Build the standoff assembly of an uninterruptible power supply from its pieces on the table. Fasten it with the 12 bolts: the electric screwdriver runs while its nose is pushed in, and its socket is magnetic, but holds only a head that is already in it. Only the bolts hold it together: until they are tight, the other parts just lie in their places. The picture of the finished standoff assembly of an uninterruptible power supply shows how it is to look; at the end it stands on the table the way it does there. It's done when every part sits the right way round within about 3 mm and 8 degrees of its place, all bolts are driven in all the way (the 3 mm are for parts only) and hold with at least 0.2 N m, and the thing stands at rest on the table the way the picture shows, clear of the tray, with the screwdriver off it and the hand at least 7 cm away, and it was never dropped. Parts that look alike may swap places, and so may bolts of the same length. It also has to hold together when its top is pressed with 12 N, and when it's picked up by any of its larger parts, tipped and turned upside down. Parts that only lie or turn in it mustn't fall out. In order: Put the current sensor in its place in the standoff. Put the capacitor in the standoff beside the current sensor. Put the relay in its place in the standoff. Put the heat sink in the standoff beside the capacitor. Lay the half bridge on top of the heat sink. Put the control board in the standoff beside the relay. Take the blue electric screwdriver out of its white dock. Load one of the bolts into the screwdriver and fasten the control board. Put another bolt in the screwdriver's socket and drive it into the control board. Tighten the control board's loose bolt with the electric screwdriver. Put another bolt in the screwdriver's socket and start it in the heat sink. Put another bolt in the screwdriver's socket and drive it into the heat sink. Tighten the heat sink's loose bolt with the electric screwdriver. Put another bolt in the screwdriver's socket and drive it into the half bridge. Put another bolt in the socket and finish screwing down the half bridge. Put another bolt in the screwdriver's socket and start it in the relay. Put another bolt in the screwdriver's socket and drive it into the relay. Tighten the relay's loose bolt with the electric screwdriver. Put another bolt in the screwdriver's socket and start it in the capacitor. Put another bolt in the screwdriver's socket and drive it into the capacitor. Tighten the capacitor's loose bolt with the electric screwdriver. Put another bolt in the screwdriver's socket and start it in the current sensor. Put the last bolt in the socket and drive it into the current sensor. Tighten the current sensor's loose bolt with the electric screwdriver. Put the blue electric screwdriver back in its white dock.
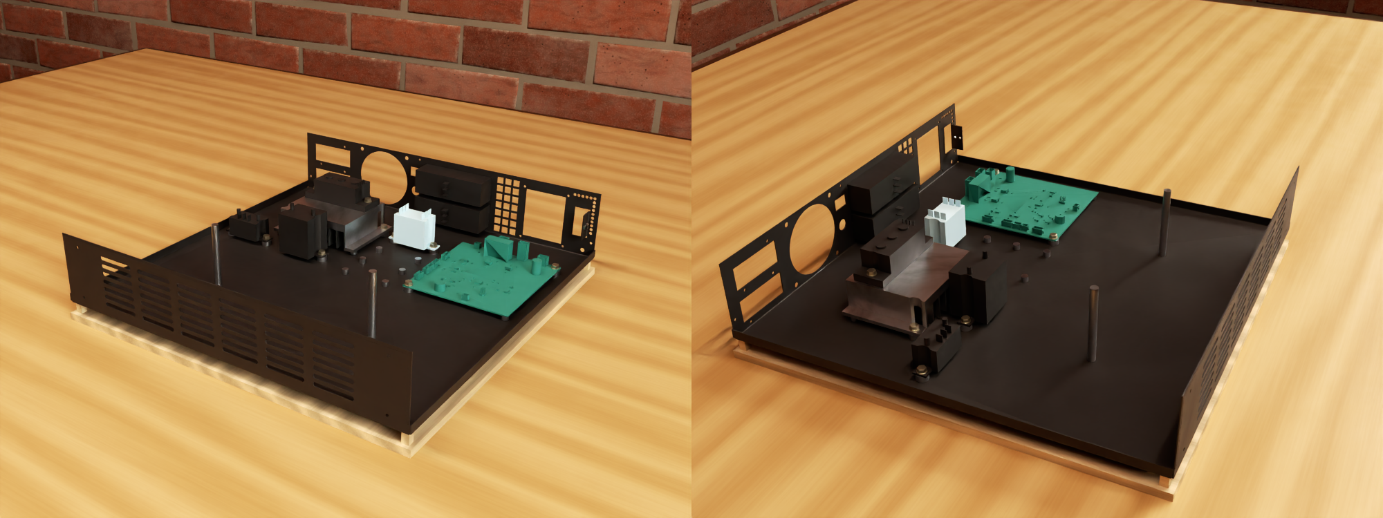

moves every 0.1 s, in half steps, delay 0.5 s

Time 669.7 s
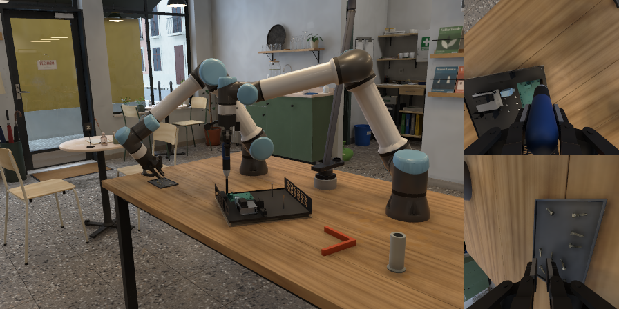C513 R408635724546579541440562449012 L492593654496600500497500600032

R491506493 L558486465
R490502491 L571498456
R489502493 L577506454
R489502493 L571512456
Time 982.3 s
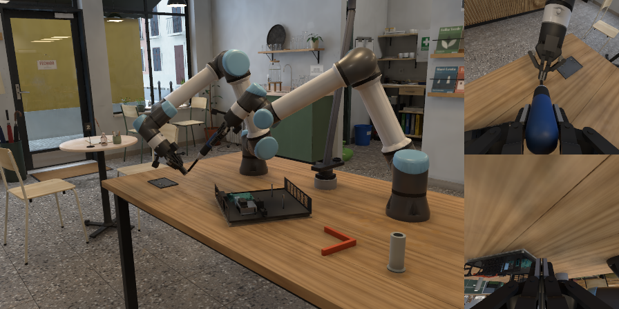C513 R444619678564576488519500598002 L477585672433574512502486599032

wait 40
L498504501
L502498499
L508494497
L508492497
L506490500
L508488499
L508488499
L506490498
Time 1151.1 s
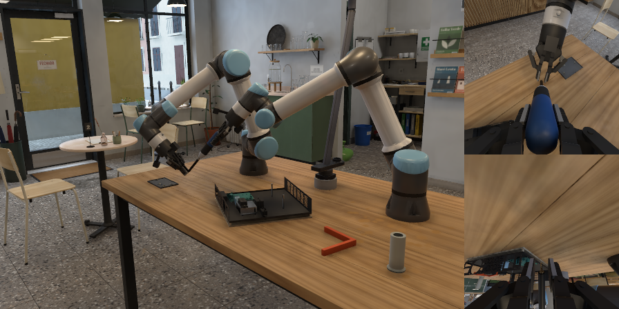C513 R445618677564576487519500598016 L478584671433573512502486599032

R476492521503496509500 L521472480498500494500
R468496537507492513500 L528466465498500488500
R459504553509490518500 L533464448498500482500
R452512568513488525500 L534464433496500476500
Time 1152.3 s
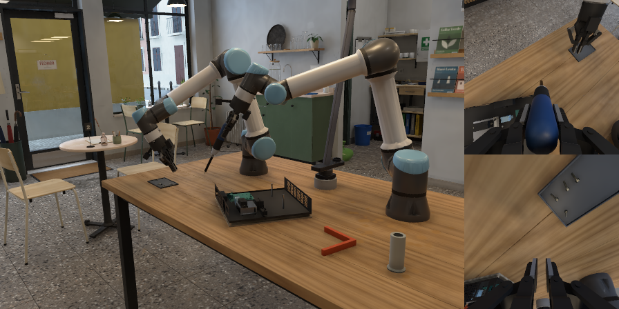C513 R428620699543590506507491599012 L491573650453588508499490600032

R456524568521484524496 L521538452495500480500
R464528555518486521500 L512540468495500487500
R474528541514490516500 L507538485
R483526525510494509500 L502534495
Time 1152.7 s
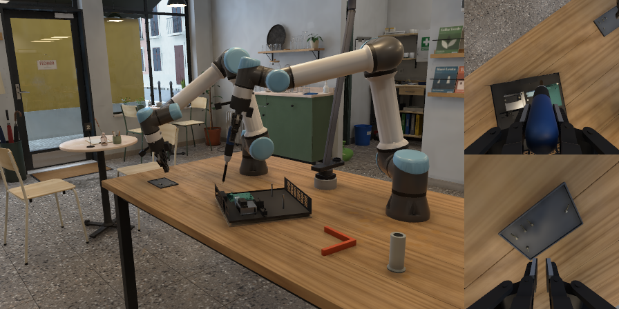C513 R416625717521595523497477597012 L499575630477597503498496600032

R491522512 L500524500
R497516503501498504500 L500514500
R498508501 L500504500
hold
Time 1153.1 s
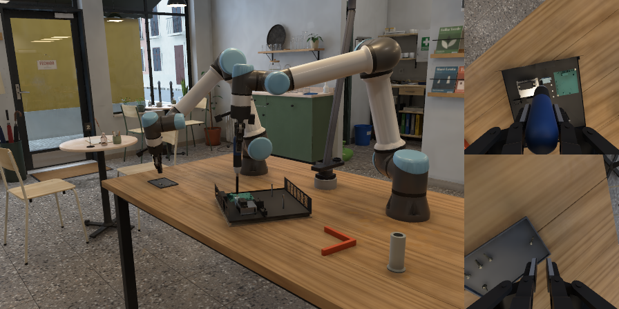C513 R406631732501593538491463592013 L504583619492600500497499600032

L500498500
hold
L500498500499500498500
hold
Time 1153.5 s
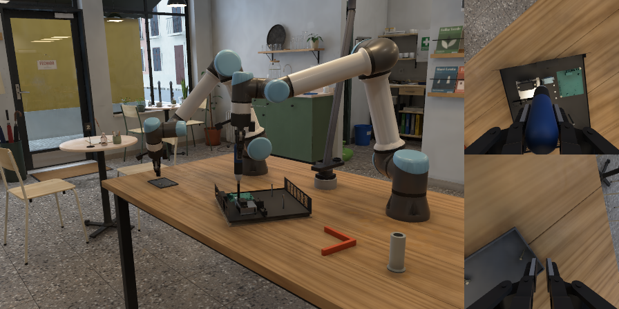C513 R403635736496591541490459590013 L505589618493600500497500600032

hold
hold
hold
hold
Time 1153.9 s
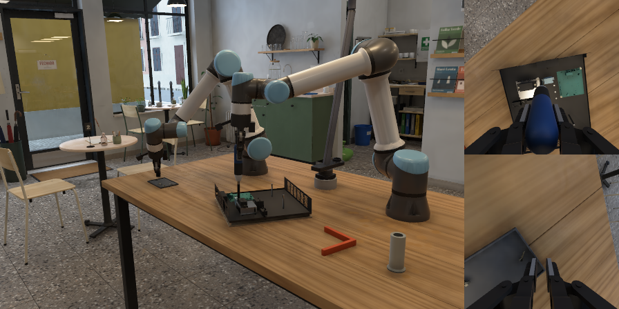C513 R403636736495591541490458590013 L505589618493600500497500600032

hold
hold
hold
hold
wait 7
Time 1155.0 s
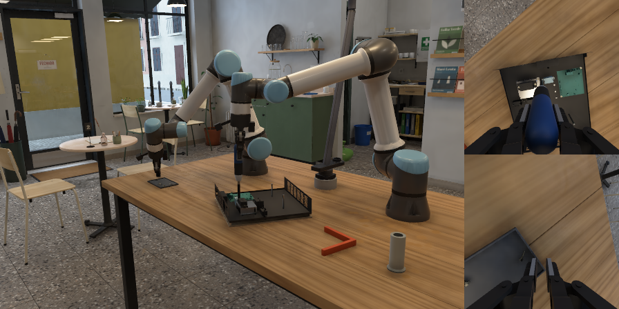C513 R403636736495591541490458590013 L505589618494600500497500600032

hold
hold
hold
hold
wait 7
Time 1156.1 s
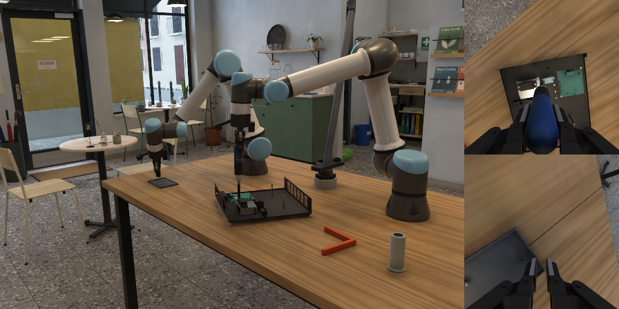C513 R403636736495591541490458590013 L505589618494600500497500600032

hold
hold
hold
hold
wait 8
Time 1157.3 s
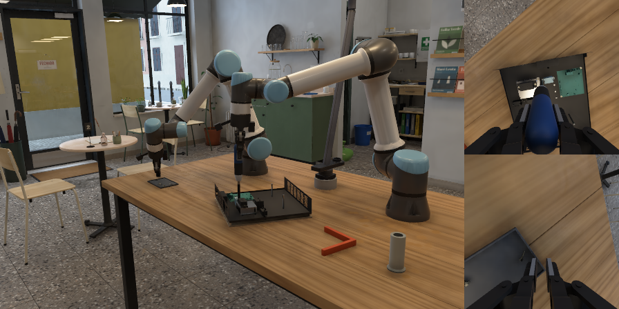C513 R403636736495591541490458590013 L505589618494600500497500600032

hold
hold
hold
hold
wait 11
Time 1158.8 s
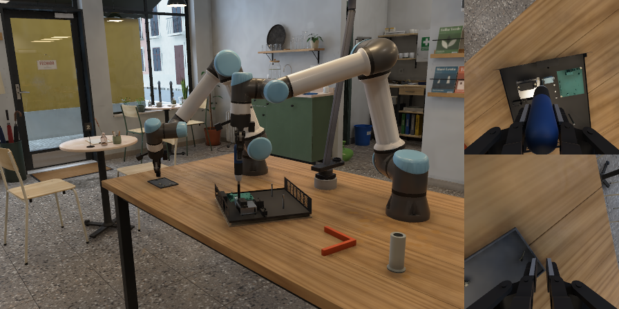C513 R403636736495591541490458590013 L505589618494600500497500600032

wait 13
L499500503
L496502508
L497502510
L499502504
L500504500
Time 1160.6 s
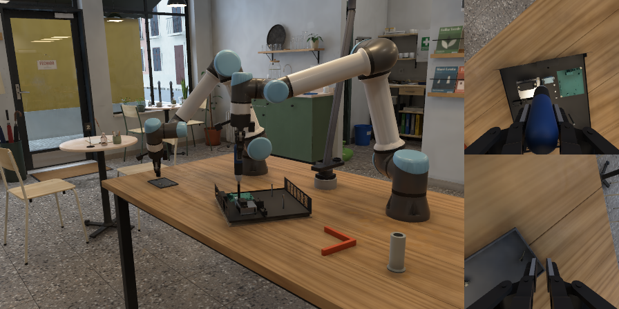C513 R403636736495591541490458590013 L505589618494600500497500600032

hold
L500502500
L502502499
L502504499
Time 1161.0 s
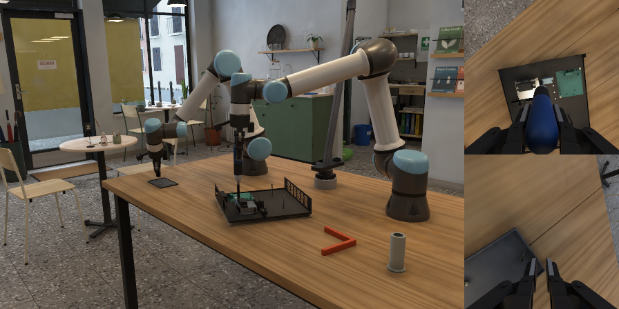C513 R403636736495591541490458590013 L504590620494600500497500600032

L500502500
L500502500
L500502500
L500502500
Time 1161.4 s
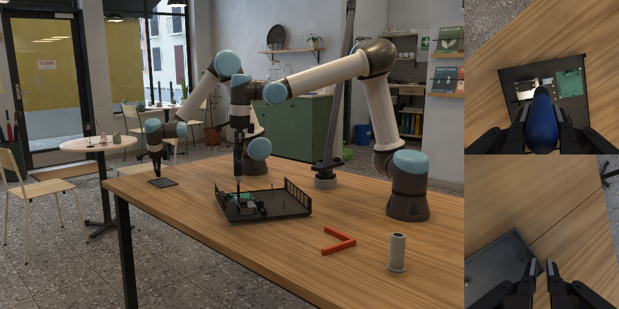C513 R403636736495591541490458590013 L504591620494600500497500600032

L501502502
L500498500
hold
hold
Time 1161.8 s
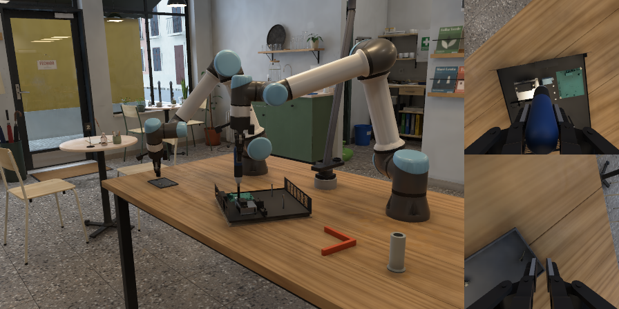C513 R403636736495591541490458590013 L504592620494600500497500600032

hold
hold
hold
hold
hold
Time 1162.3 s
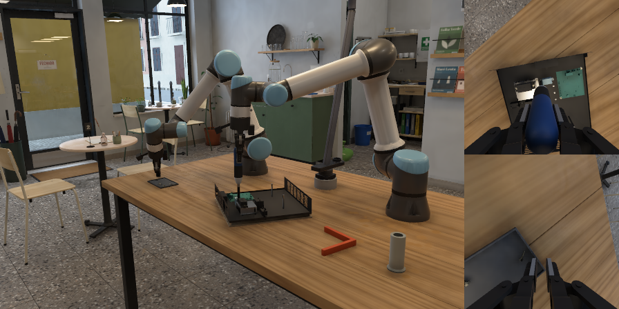C513 R403636736495591541490458590013 L504592620494600500497500600032

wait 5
L501498502
L503500503
L501500502
L496498501
L497498497
L501498496
L503498497
L503498501
L501498504
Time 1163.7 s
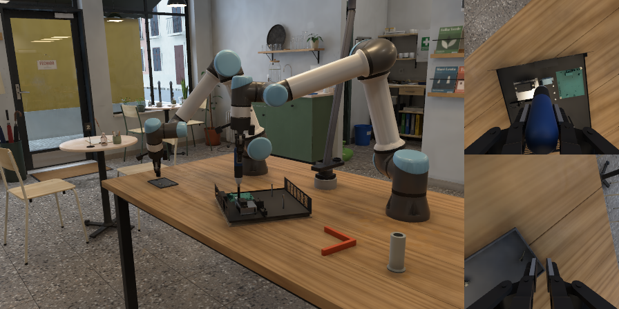C513 R403636736495591541490458590013 L504592620494600499497500600032

L499500503
hold
hold
hold
